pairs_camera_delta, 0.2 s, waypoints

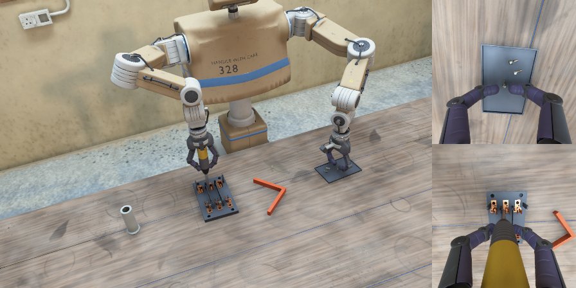R -40 80 1370, 13 79 60, 97 -22 9, 26, tips 0 -22 145, 0 20 145. L 462 88 1448, 11 78 61, -48 -49 72, 14, tips 0 15 130, 0 -15 130. Base. Camera 1025, -12 -78 -61

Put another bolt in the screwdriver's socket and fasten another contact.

R: position x=-5 y=-31 z=-24 rotation rx=-0.1 ry=-4.2 rz=-3.6 grip=-14 thumb thumb_x=+0 thumb_y=+22 thumb_z=-9 index index_x=+0 index_y=-31 index_z=-14 | L: position x=+0 y=+1 z=-2 grip=+1 thumb thumb_x=+0 thumb_y=+1 thumb_z=+0 index index_x=+0 index_y=+0 index_z=-1 | base forward=+0 left=+1 turn_left=+0.0
